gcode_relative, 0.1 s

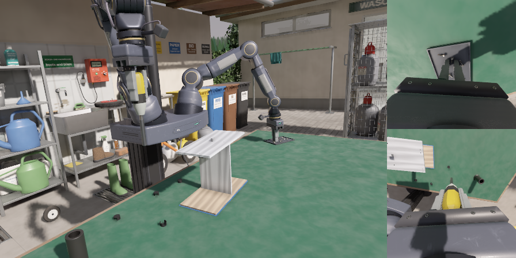R 421 -486 385, 0 0 -100, 27 -96 0, 33. L 423 475 15, 3 3 -100, -76 65 0, 10. Base. Camera 929 -908 436, -61 76 -23, 79 61 -7

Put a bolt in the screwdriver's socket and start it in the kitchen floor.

T1 G91 G1 X0.0 Y0.0 Z0.0 A0.0 B0.0 C0.0 S0.0
T2 G91 G1 X-0.6 Y-0.2 Z-0.4 A0.0 B0.0 C0.0 S0.4
